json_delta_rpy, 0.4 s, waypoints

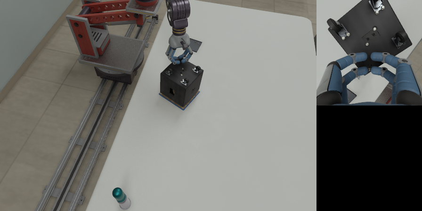R 660 -604 181, 12 -19 -97, -84 -54 0, 6, tips 19 -11 131, 18 11 131, -18 11 131, -18 -11 131. Base. Camera 774 -1385 1001, -15 52 -84, 96 27 0

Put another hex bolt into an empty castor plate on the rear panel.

{"arm": {"position": {"x": 0.2, "y": 0.1, "z": -5.4}, "rotation": {"roll": -0.1, "pitch": 0.0, "yaw": 0.0}, "thumb": {"thumb_x": 0.0, "thumb_y": 0.1, "thumb_z": 0.0}, "index": {"index_x": 0.0, "index_y": 0.3, "index_z": 0.2}, "middle": {"middle_x": 0.0, "middle_y": 0.3, "middle_z": 0.2}, "ring": {"ring_x": 0.0, "ring_y": 0.2, "ring_z": 0.2}}}
